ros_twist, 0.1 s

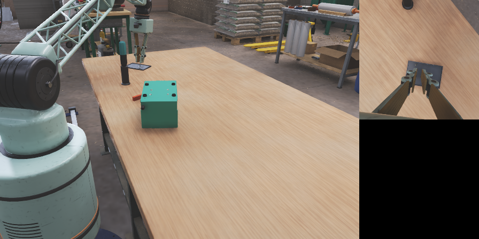R 1074 -115 59, -10 9 -99, 38 92 5, 16. Base. Camera -652 -447 538, 89 4 -46, 5 -100 0

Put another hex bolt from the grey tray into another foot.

twist: {linear: {x: -0.012, y: 0.000, z: -0.011}, angular: {x: -0.01, y: 0.18, z: -0.65}}
gripper: {position: 0.016}
cmd_vel: {linear: {x: 0.000, y: 0.000}, angular: {z: 0.00}}
